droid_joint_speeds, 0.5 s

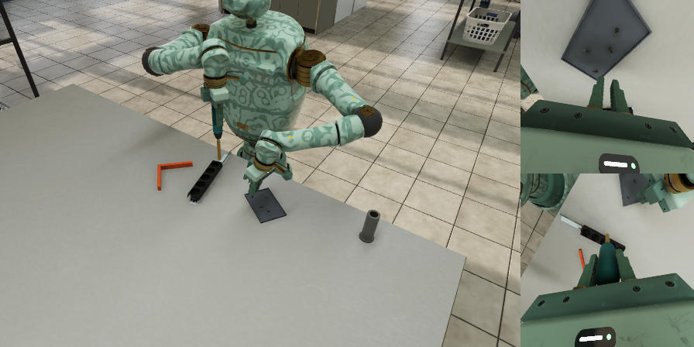R joints 103 -6 -71 85 144 -139 -2, 422 91 280, 0 0 -100, 57 82 0, 32. L joints 86 64 -93 117 108 -79 -21, 436 242 70, 1 -25 -97, 99 -10 4, 13. Torso joints 259. Base. Camera 1184 725 866, -66 -41 -63, -54 84 3

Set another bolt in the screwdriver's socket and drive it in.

[0.00, 0.00, 0.00, 0.00, 0.00, 0.00, 0.00, 0.80, -0.06, -0.06, -0.12, -0.12, -0.23, -0.22, 0.04, 0.88, 0.000, 0.000, 0.000, 0.000]
